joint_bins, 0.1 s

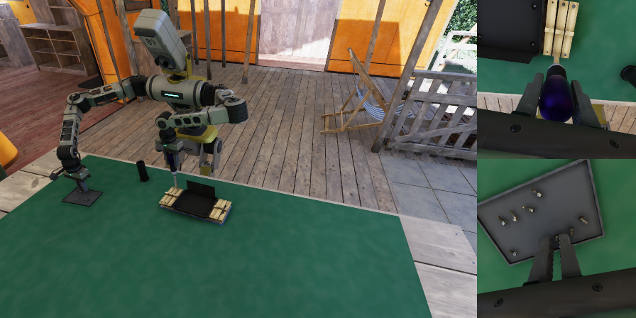R joints 78 50 -103 78 -94 67 33, 490 -321 27, 0 0 -100, -4 -100 0, 11. L joints 104 36 -106 121 -84 77 76, 351 105 186, 0 0 -100, -11 -99 0, 35. Torso joints 406. Base. Camera 1111 638 852, -78 -23 -59, -30 95 2

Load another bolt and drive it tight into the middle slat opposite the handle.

128 128 128 128 128 128 128 25 128 128 128 128 128 128 128 0 128 128 128 128
